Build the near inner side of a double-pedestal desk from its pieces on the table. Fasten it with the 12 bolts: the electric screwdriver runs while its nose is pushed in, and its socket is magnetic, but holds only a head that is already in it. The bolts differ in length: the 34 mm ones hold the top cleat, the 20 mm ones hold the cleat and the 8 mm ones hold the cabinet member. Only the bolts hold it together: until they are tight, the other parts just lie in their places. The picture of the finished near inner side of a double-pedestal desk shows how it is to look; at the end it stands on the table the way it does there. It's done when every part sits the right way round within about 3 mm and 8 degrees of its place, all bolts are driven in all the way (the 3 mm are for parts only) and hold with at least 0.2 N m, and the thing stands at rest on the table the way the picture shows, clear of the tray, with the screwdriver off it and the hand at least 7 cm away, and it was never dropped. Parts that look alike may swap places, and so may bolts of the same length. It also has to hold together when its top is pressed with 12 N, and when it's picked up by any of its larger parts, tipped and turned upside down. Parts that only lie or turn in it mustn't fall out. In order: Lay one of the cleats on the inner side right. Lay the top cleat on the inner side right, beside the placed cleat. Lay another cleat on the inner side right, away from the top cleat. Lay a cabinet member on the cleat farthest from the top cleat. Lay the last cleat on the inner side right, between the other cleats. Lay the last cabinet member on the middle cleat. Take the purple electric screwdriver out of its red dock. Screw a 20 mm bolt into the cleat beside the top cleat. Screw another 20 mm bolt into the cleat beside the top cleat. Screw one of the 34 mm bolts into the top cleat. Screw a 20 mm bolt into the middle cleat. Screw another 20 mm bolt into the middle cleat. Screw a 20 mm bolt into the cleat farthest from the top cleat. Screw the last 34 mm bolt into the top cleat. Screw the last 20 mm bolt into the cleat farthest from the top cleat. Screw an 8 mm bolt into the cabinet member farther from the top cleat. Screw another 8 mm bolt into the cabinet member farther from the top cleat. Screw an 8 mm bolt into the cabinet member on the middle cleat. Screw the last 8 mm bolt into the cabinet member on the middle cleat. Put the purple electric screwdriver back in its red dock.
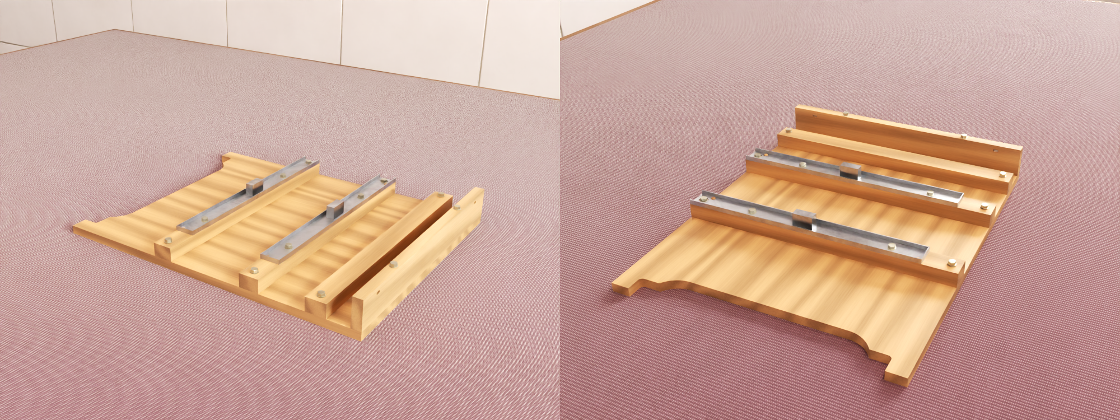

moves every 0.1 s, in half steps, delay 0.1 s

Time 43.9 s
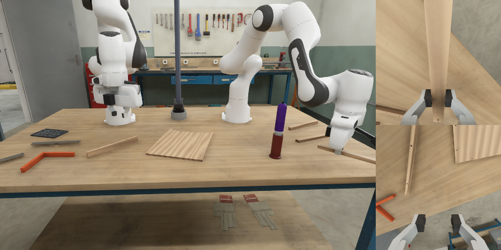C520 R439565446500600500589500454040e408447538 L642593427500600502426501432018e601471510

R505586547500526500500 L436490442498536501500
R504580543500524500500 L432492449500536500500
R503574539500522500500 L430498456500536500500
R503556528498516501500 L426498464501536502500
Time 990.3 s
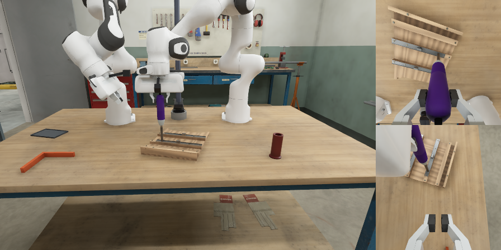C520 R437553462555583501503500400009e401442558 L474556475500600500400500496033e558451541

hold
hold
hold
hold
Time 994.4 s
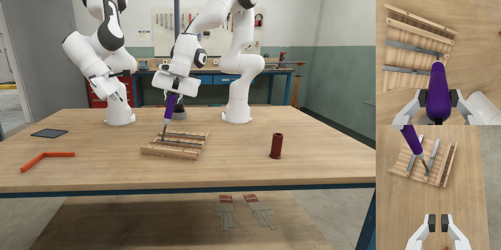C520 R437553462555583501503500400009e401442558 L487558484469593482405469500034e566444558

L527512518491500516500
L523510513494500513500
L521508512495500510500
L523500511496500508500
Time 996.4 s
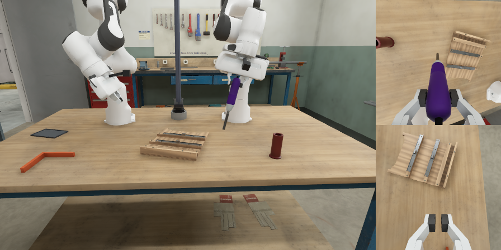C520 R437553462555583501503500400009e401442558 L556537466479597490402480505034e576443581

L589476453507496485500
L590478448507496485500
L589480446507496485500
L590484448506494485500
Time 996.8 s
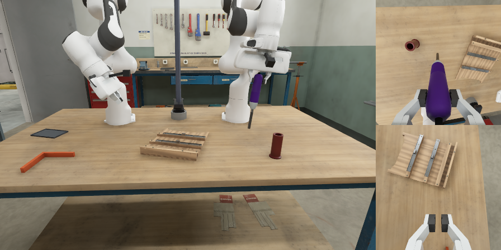C520 R437553462555583501503500400009e401442558 L576532456491599496400491501034e577442572

L584488454506494487500
L570498463505496490500
L552512472504496492500
L530530483502498495500
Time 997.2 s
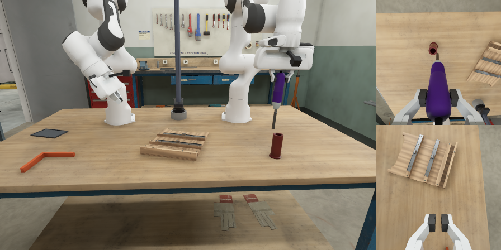C520 R437553462555583501503500400009e401442558 L590532449498600499400498498034e579442564

L514544491
L503554497499500498500
L500560500
L501558502
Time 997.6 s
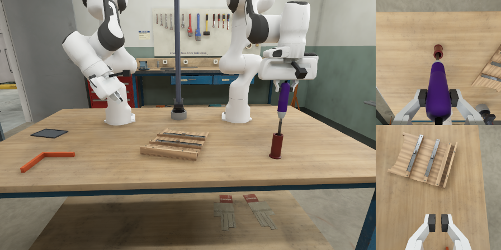C520 R437553462555583501503500400009e401442558 L593543447500600500400500497034e581443556

L503556503
L501550502
L498542501
L498532501
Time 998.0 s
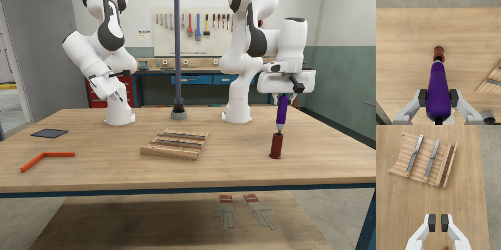C520 R437553462555583501503500400009e401442558 L594554448500600500400500497034e582444551

L498524501
L498520501
L497514499
L500510500
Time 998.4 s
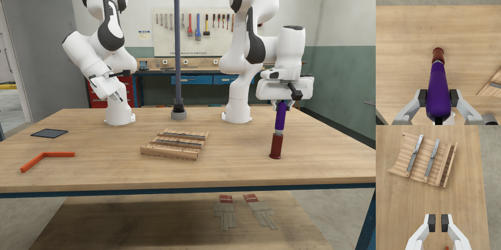C520 R437553462555583501503500400009e401442558 L593559448500600500400500497034e583445548

L500506500
hold
hold
hold
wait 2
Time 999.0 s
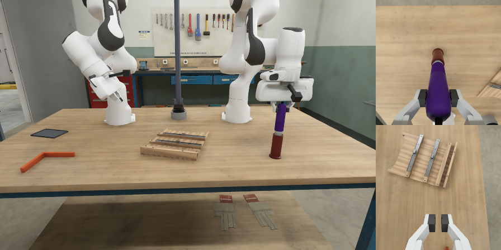C520 R437553462555583501503500400009e401442558 L593560448500600499400500497034e583445547

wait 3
L501502502502500499521
hold
hold
L500502500
hold
hold
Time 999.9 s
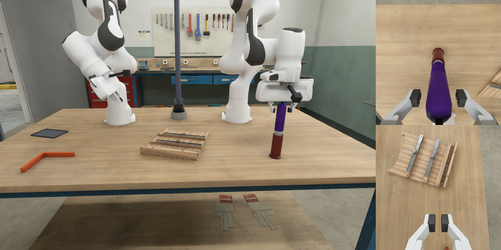C520 R437553462555583501503500400009e401442558 L593560448500600500400500497055e583445547

hold
L500498500
L500496500
L500488500
L500480500
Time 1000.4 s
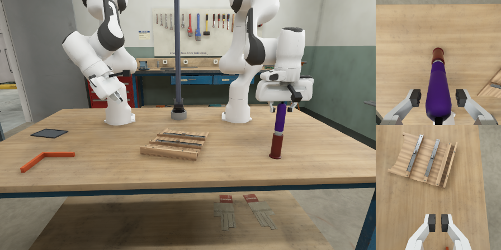C520 R437553462555583501503500400009e401442558 L593559448500600500400500497055e583445547

L499466498
L497454499
L498438501
L499430504
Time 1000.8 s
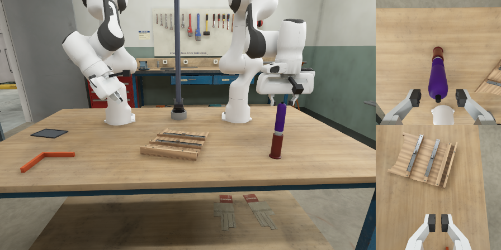C520 R437553462555583501503500400009e401442558 L593550448500600500400500497055e582444553

L499428503
L498436501
L500454500
L499468498
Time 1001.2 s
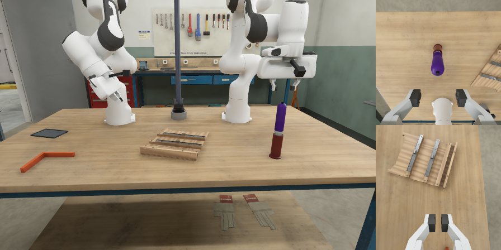C520 R437553462555583501503500400009e401442558 L593537448500600500400500497055e580443560

L500486500
hold
hold
hold
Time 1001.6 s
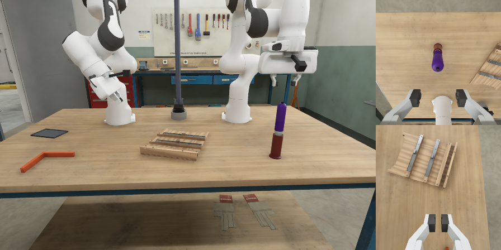C520 R437553462555583501503500400009e401442558 L593535448500600500400500497055e580443560

hold
hold
hold
hold
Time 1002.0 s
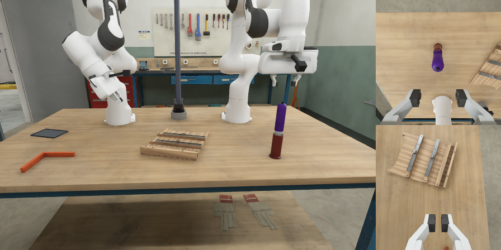C520 R437553462555583501503500400009e401442558 L593535448500600500400500497055e580443560

hold
hold
hold
hold
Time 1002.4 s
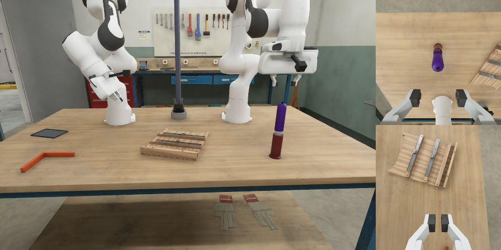C520 R437553462555583501503500400009e401442558 L593535448500600500400500497055e580443560

done
